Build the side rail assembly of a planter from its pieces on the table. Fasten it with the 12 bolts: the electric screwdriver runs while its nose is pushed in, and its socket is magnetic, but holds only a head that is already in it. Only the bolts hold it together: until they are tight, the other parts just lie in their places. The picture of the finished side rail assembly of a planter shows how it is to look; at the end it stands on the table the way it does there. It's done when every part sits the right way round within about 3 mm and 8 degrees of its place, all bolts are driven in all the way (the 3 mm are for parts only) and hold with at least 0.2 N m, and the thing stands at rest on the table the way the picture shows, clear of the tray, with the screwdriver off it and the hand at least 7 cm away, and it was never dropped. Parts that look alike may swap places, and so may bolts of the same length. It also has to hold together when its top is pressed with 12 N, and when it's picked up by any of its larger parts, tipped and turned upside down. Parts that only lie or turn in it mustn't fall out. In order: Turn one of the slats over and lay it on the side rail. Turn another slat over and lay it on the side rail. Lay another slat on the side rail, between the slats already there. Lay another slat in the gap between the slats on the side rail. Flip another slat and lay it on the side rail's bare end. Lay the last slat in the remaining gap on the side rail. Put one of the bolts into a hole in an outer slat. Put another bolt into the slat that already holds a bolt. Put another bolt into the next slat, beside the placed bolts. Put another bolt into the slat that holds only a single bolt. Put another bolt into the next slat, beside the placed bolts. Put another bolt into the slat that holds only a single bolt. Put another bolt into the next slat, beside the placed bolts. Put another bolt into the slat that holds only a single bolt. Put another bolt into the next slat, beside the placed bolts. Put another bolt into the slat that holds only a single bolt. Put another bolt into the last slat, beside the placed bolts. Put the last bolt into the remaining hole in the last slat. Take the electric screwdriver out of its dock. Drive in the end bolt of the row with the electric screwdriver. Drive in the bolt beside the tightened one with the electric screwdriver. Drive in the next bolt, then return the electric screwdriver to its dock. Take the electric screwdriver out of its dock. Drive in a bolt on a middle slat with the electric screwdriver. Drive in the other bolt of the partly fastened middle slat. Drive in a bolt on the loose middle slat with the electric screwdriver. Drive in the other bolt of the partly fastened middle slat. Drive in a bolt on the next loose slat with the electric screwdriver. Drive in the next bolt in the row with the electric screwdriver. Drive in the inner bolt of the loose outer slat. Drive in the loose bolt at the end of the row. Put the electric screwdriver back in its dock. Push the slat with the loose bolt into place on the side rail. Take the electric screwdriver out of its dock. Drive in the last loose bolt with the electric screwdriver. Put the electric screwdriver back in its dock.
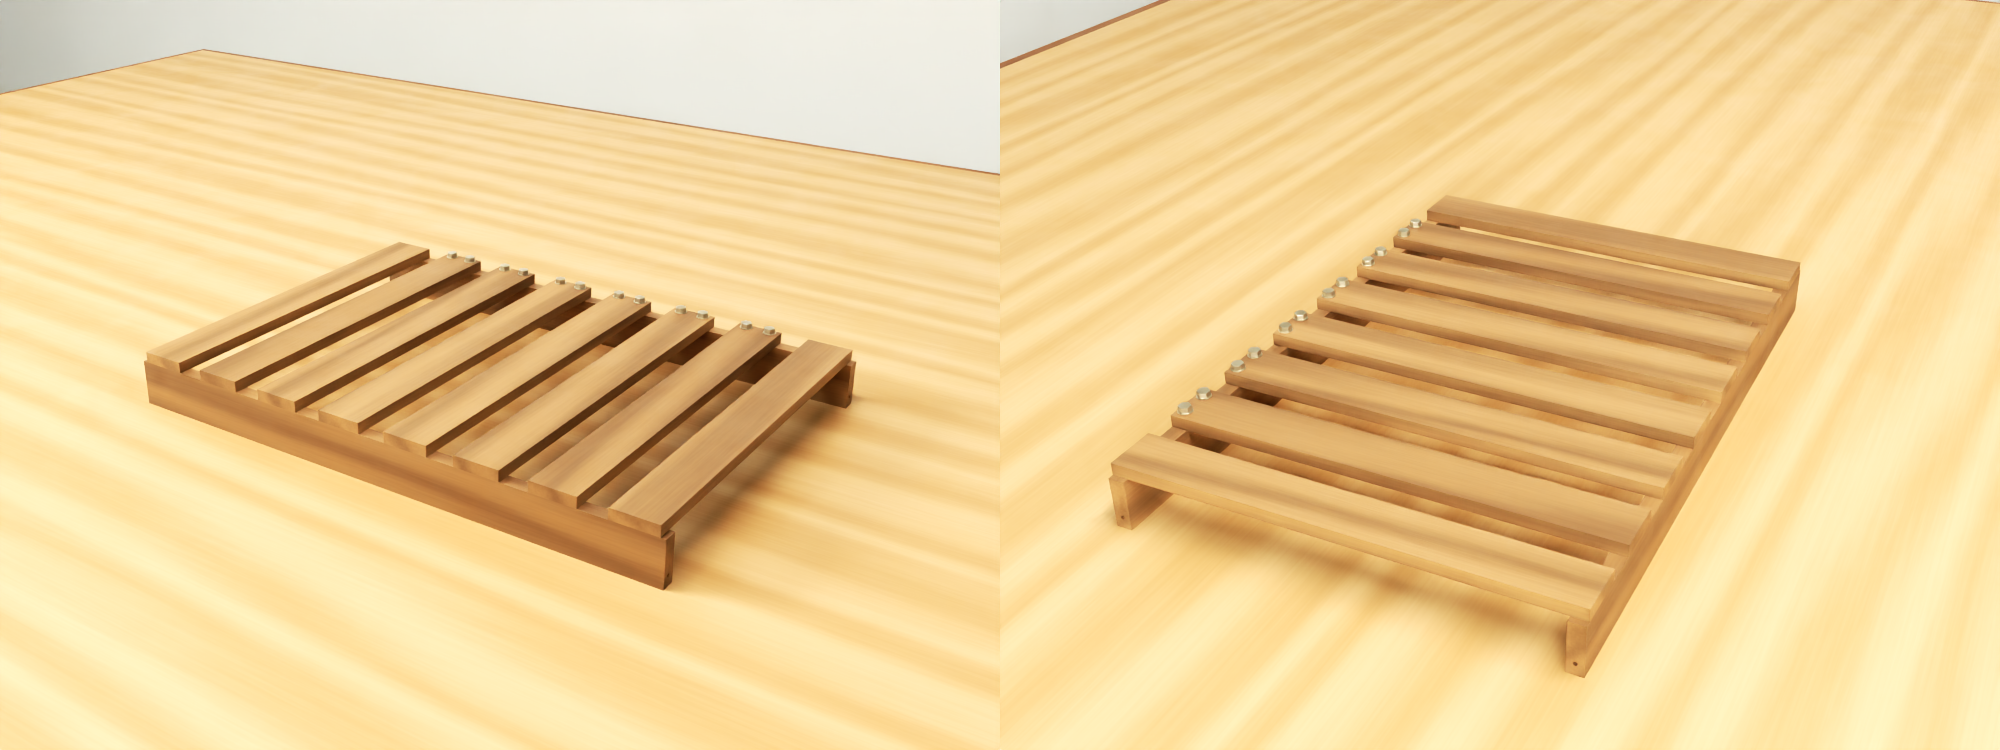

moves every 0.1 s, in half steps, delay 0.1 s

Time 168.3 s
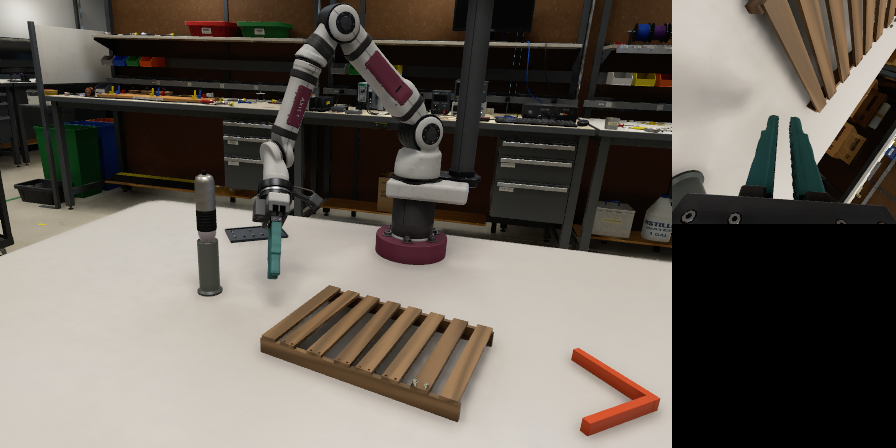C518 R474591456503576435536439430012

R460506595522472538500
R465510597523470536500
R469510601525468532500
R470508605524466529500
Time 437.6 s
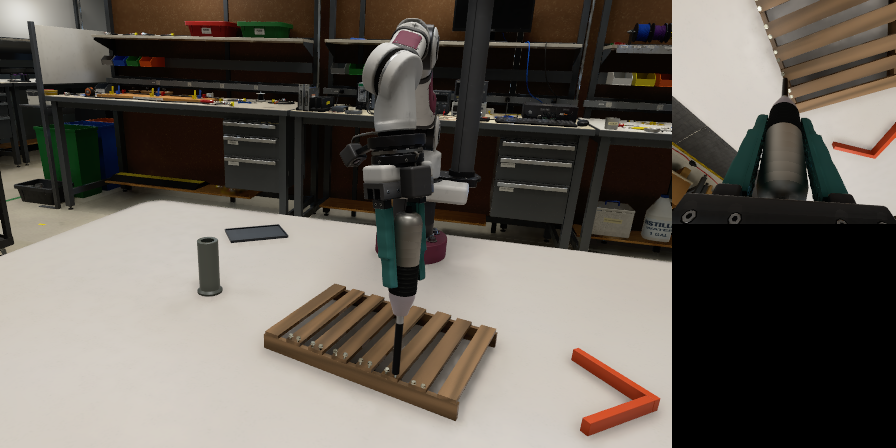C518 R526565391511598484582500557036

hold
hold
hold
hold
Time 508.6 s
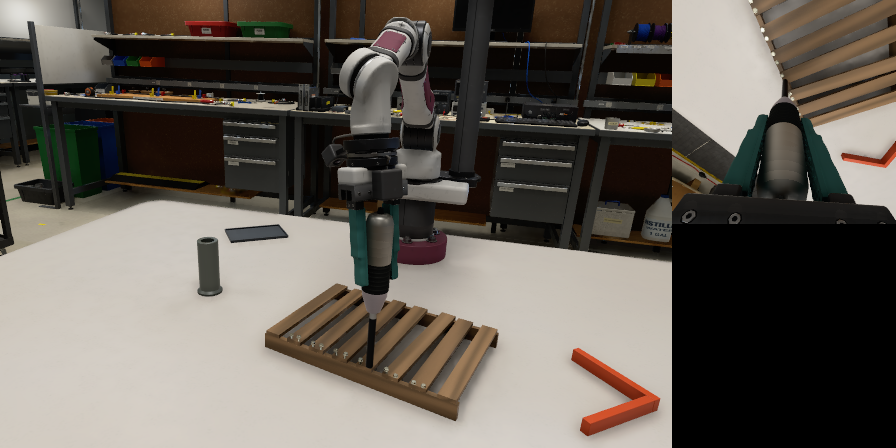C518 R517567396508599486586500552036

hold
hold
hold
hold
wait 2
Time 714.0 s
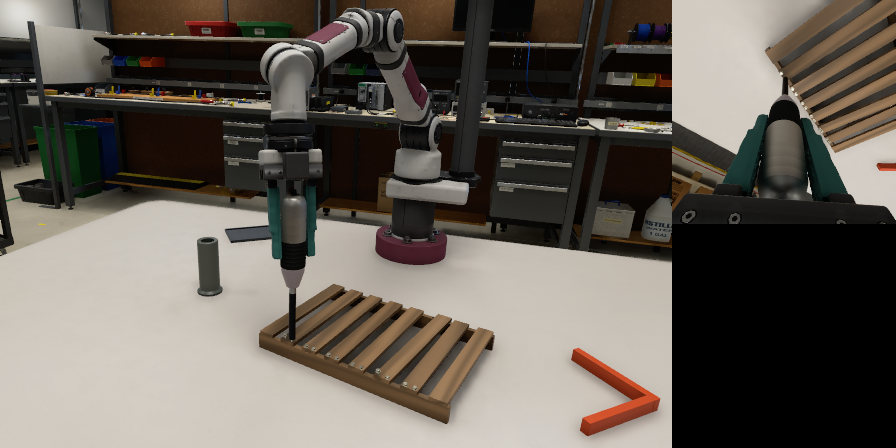C518 R489566411506598482595500532036

R500504500
R500500500
R501498501
hold
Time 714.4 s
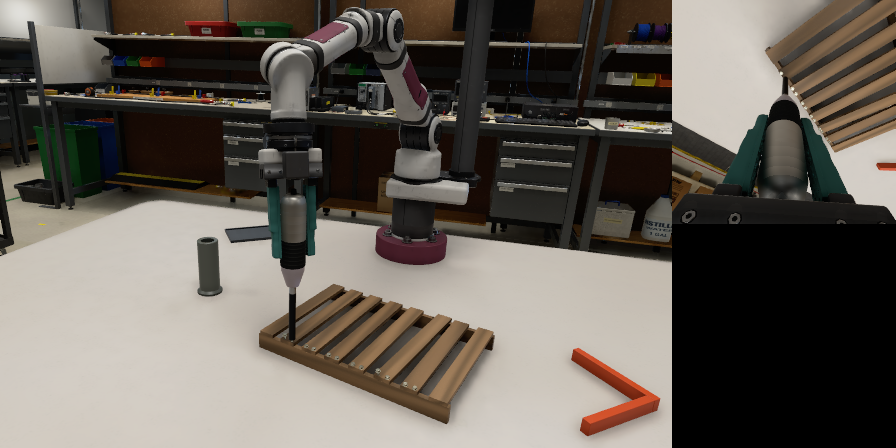C518 R489565411506598482595501532036

hold
hold
hold
hold
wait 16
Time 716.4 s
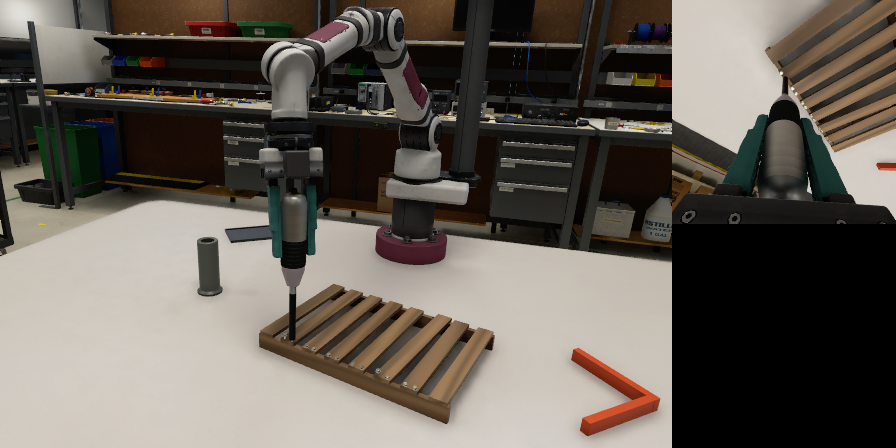C518 R489565411505598482595501532036

hold
hold
hold
hold
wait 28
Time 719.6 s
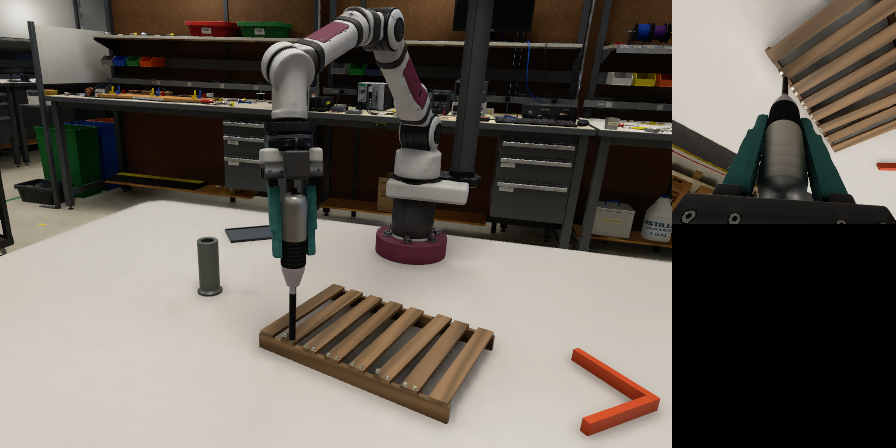C518 R489565411505598482595501532036

hold
hold
hold
hold
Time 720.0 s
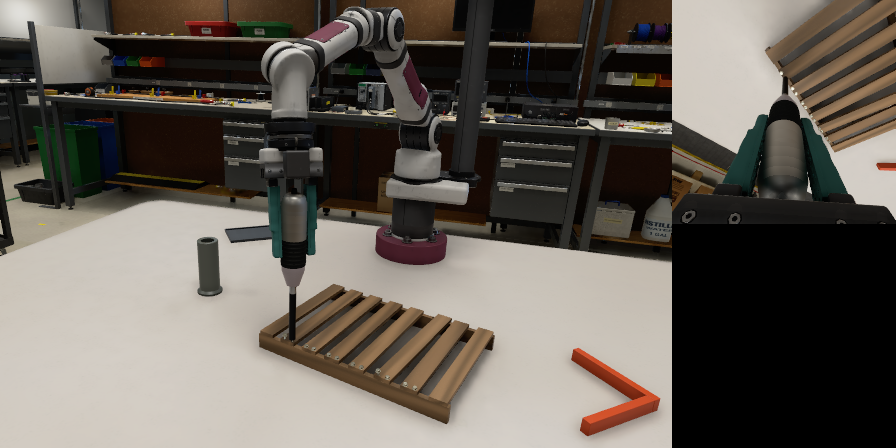C518 R489565411505598482595501532036

hold
hold
hold
hold
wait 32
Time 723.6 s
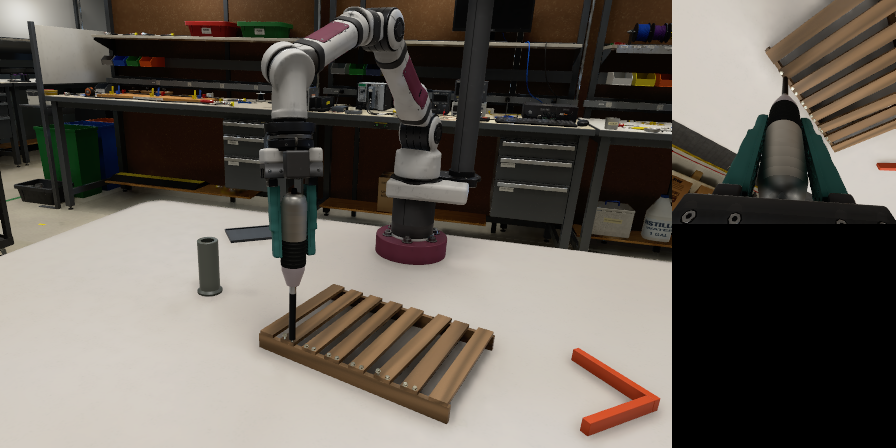C518 R489565411505598482595501532036

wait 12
R500504500
R500506500
R500506500
R500506500
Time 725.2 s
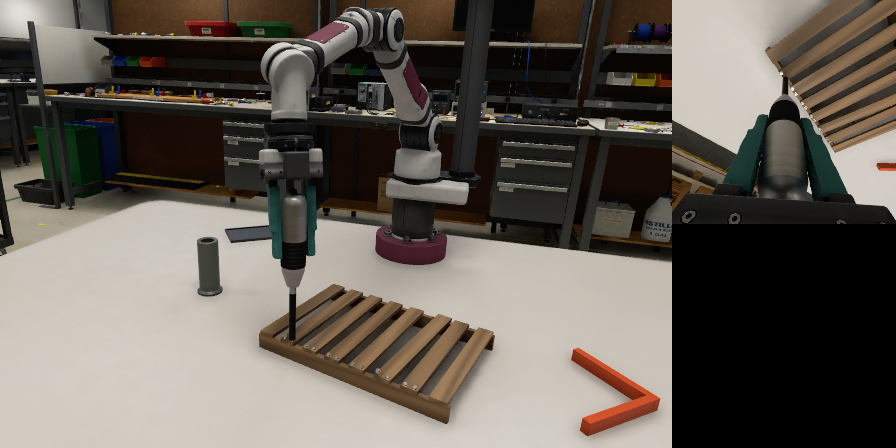C518 R489566411505598482595501532036

hold
hold
hold
hold
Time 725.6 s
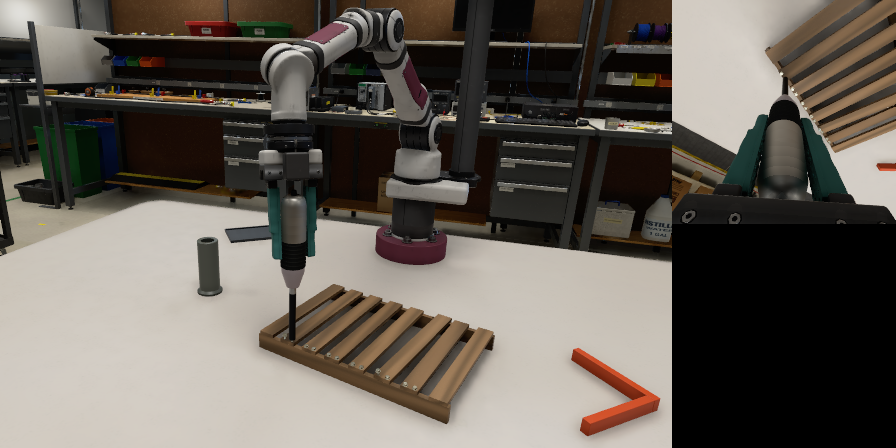C518 R489566411506598482595501532036

hold
hold
R500502500
R499500501
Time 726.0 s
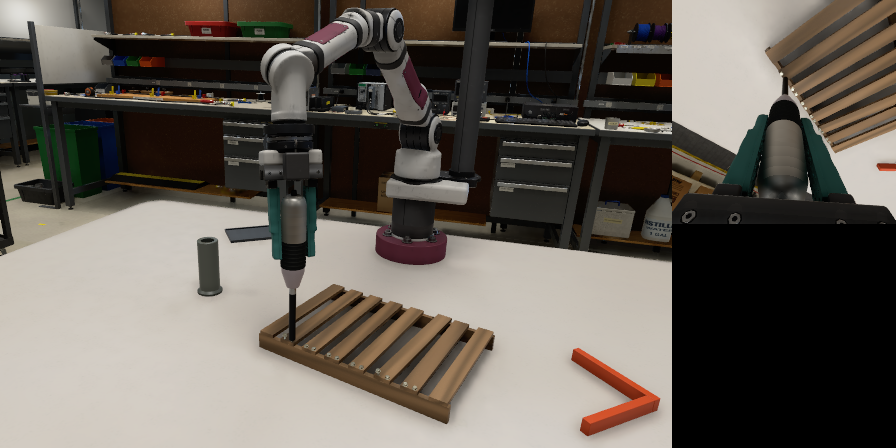C518 R489566411506598482595500532036

hold
hold
R500502500
hold
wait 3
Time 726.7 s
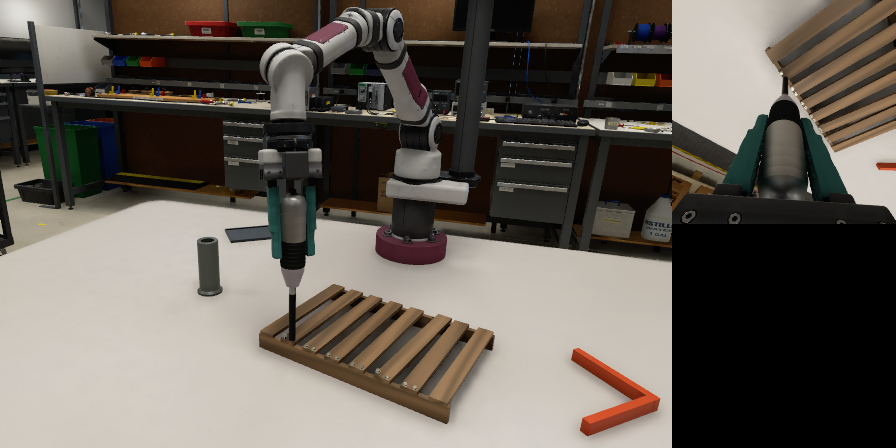C518 R489566411506598482595500532036

hold
hold
hold
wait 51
R500506500
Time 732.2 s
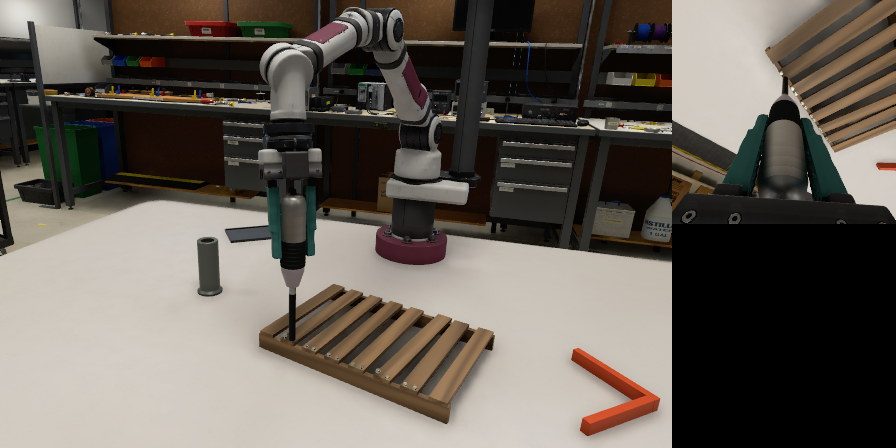C518 R489566411506598482595500532036

R499508499
hold
hold
hold
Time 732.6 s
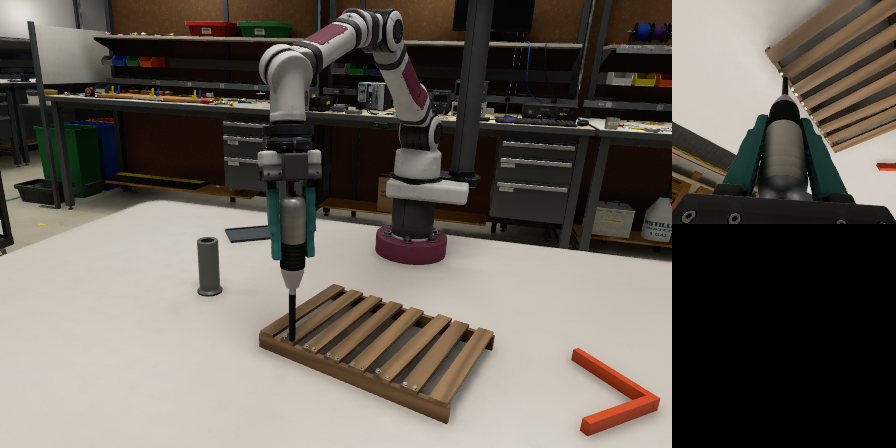C518 R489566411506598482595500532036

R500506500
hold
hold
hold
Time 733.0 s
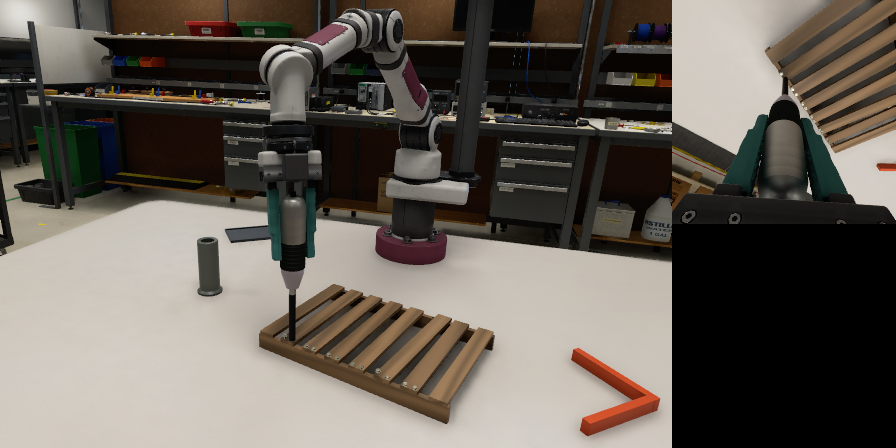C518 R489566411506598482595500532036

hold
hold
hold
R499504501
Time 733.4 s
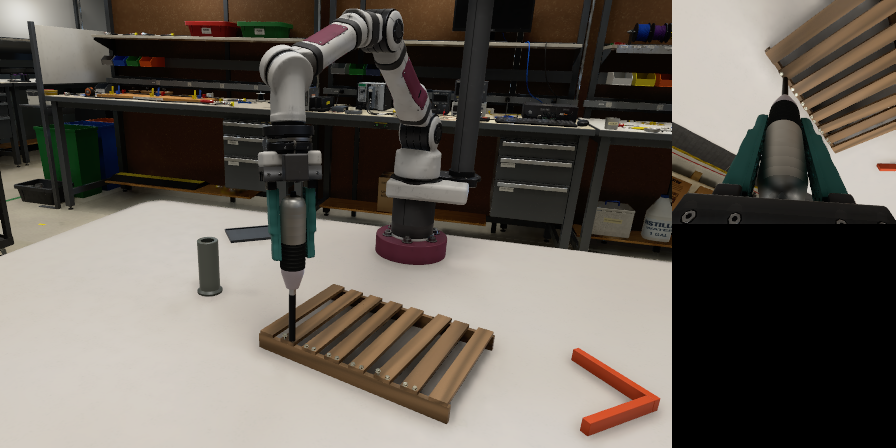C518 R489566411506598482595500532036

hold
hold
hold
hold
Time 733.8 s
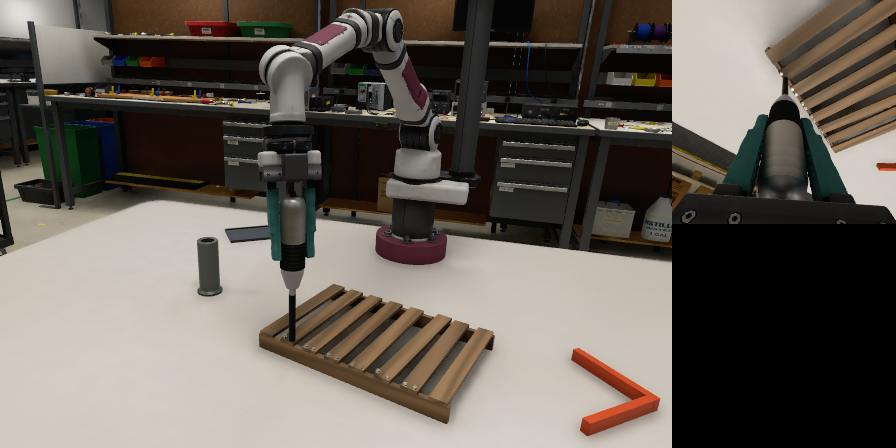C518 R489566411506598482595500532036

hold
R500506500
hold
hold
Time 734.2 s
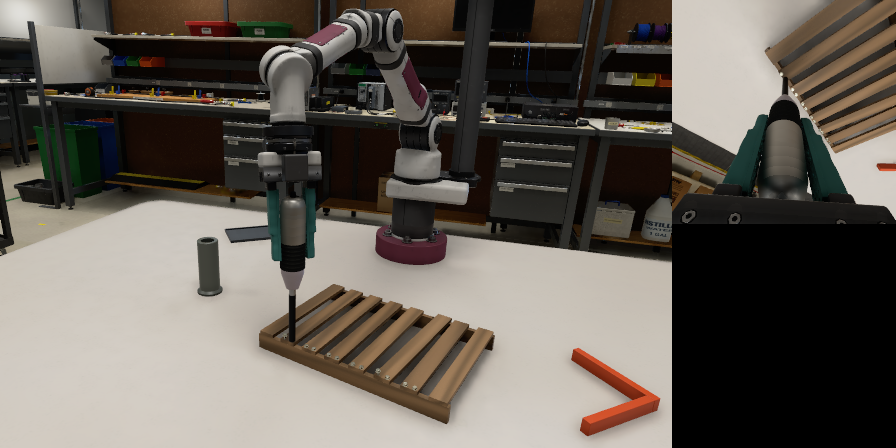C518 R489567411506598482595500532036

hold
hold
hold
hold
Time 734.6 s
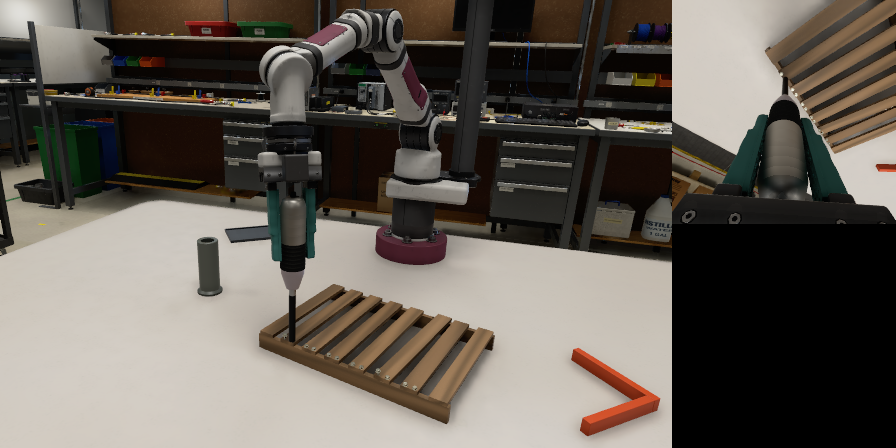C518 R489567411506598482595500533036

hold
hold
hold
hold
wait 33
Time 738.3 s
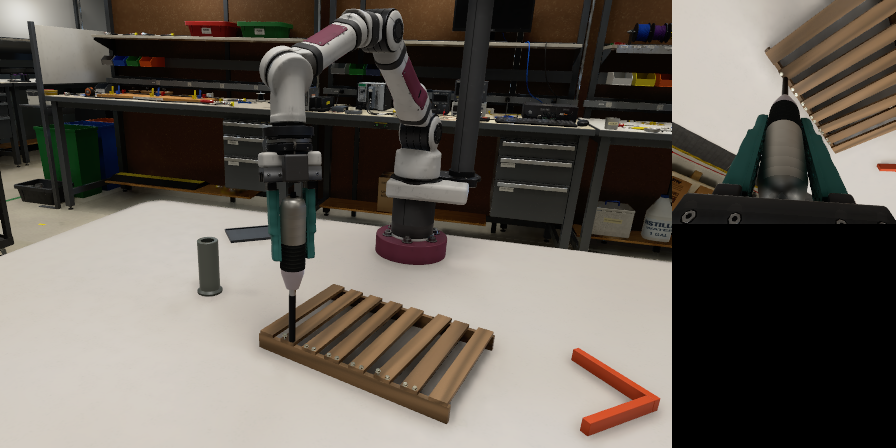C518 R489567411506598482595500532036

hold
hold
hold
hold
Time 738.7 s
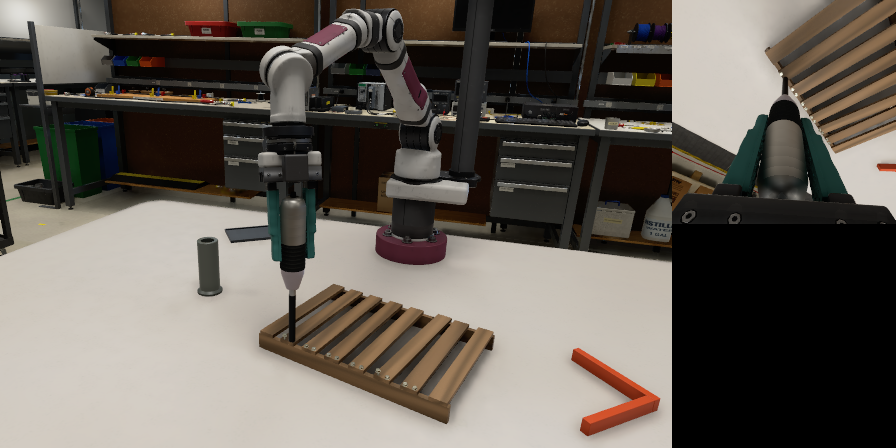C518 R489567411506598482595500532036

hold
hold
hold
hold
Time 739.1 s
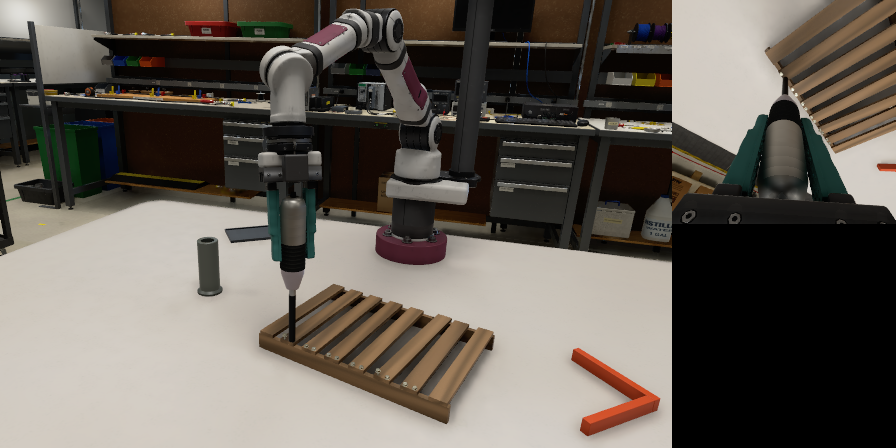C518 R489567411506598482595500532036

hold
hold
hold
hold
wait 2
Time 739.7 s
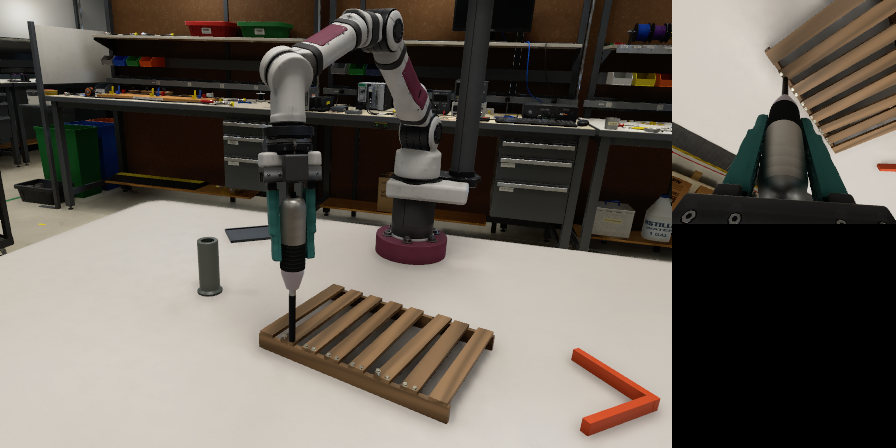C518 R489567411506598482595500532036

hold
hold
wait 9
R499500501
R499494501
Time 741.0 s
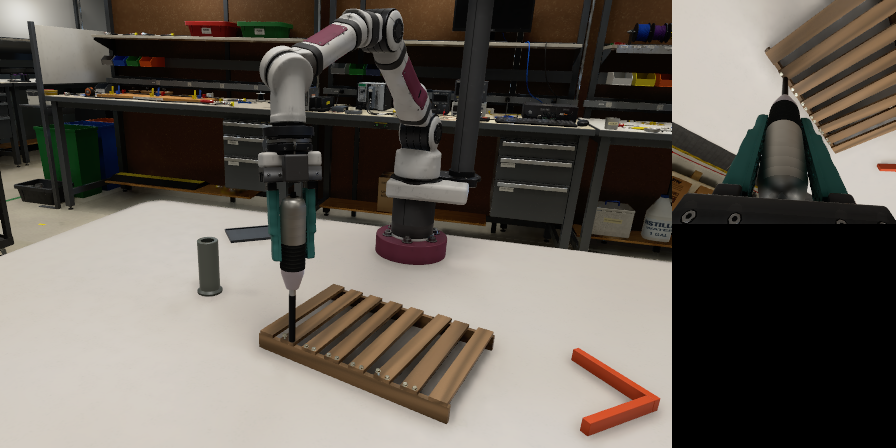C518 R489566411506598482595500532036

R504494504499500507500
R516496510496500516500
R524496512493500521500
R531498514493500524500
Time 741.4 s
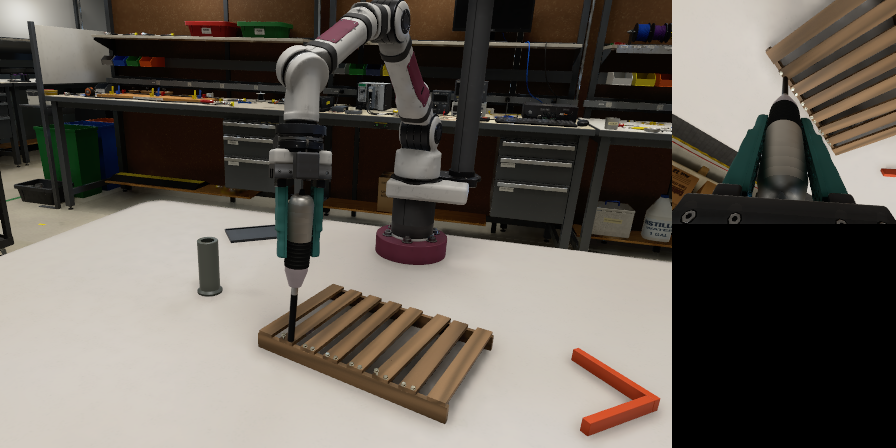C518 R492566413495597477594512531035

R534500514493500524500
R533498512493500521500
R527498509495500517500
R521500507497498511500
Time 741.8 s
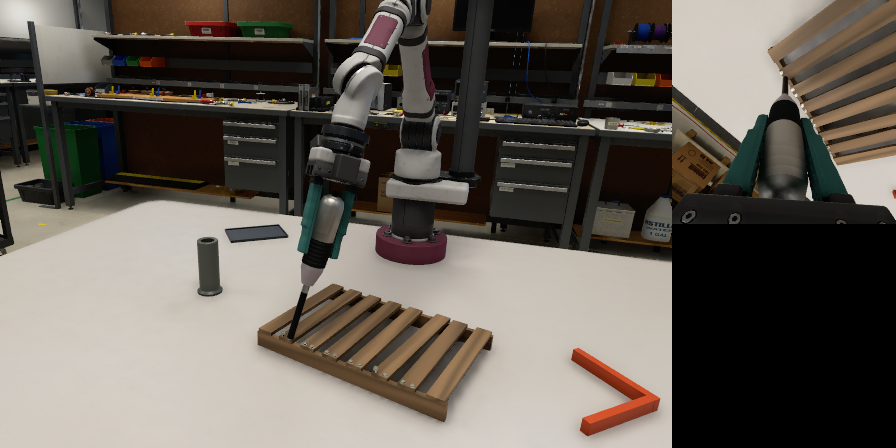C518 R499566415477593472590532530036

R513498504499498504500
R503490500500500500500
R487482496504502490500
R473476491507504479500
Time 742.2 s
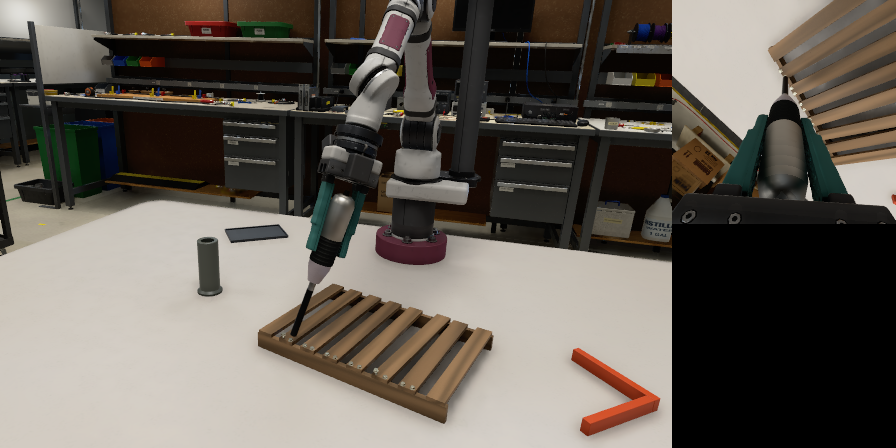C518 R498564415480594474591528530036

R467478488508502474500
R464488488507502476500
R464492488505502477500
R466496489504502482500
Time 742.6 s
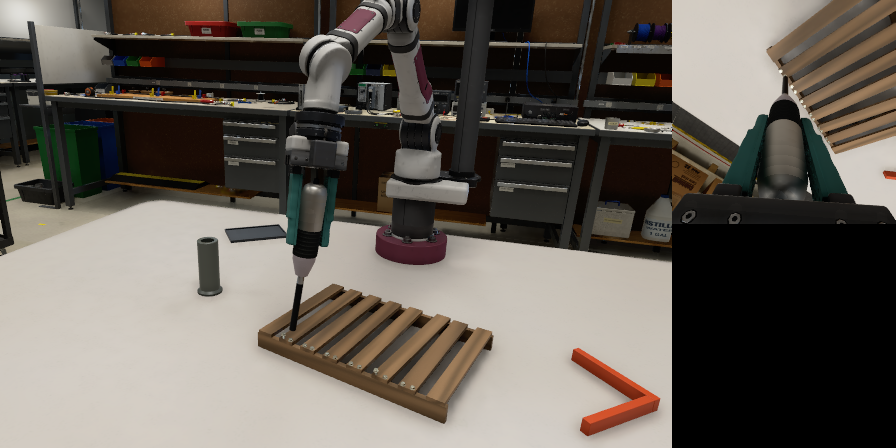C518 R492562413497598479595510530036

R472500492504502484500
R477502495504502490500
R484502496503502494500
hold
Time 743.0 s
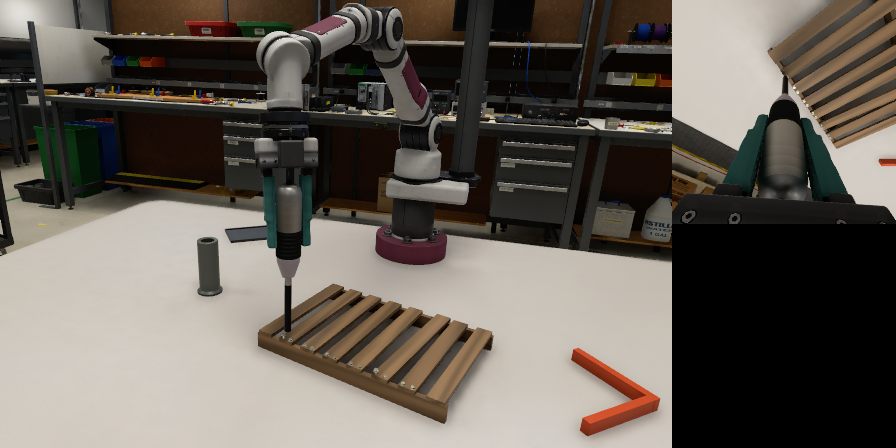C518 R487562411506598482596499529036

hold
hold
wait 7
R499498501
R496502507
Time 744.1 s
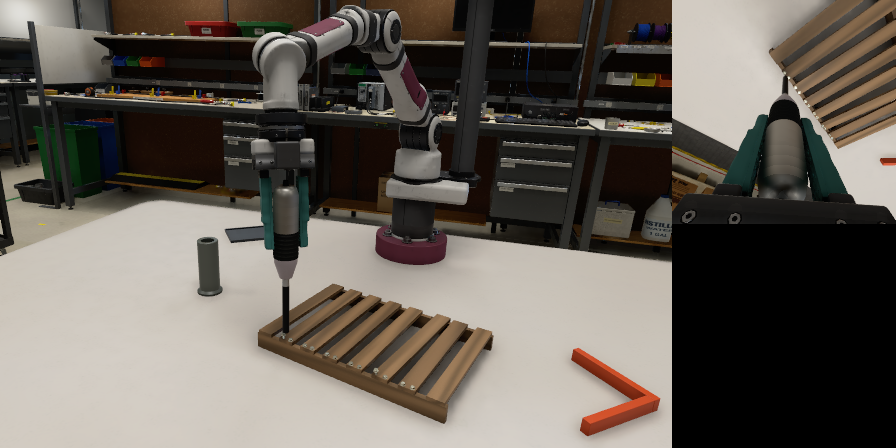C518 R486562411506598482596500529036

R495504511
R494502509
R497500506
R499500501
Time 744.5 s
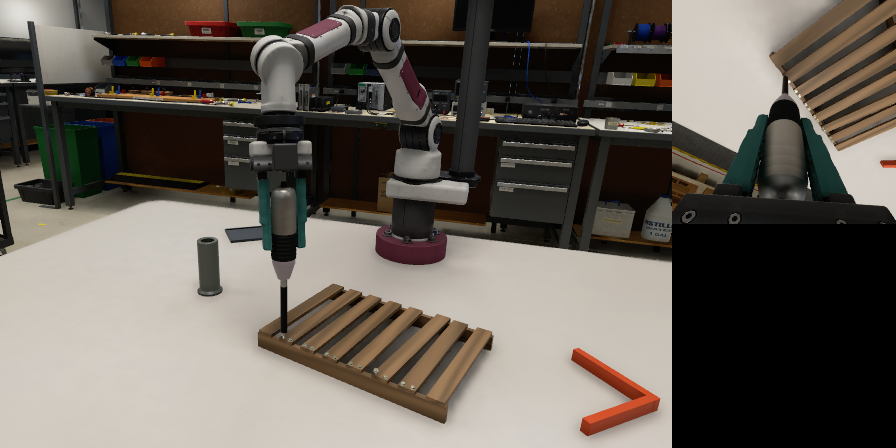C518 R485563413506598482596500529036

R500500500
R500502500
hold
R500500500
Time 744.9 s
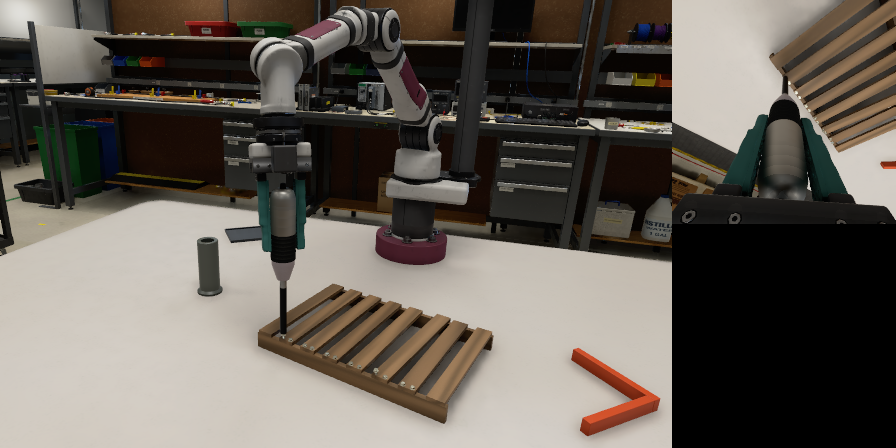C518 R485564413506598482596500529036

hold
hold
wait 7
R501502499
R501504499
